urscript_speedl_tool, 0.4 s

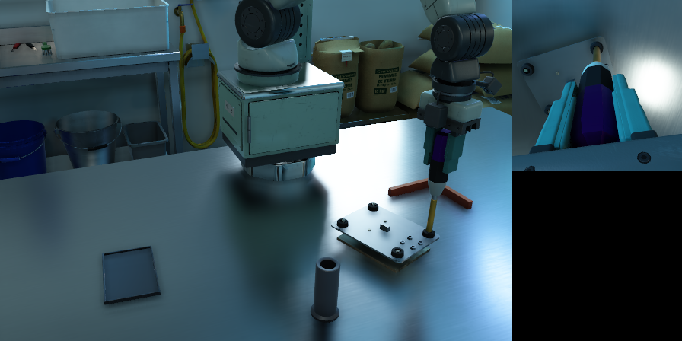R 333 407 857, 0 100 0, 56 0 -83, 32. Camera 1364, 0 44 90, 100 1 0

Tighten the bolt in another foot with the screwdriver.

speedl(in_tool([0.000, 0.000, 0.005, 0.00, 0.00, 0.00]), a=5)
rq_move(255)
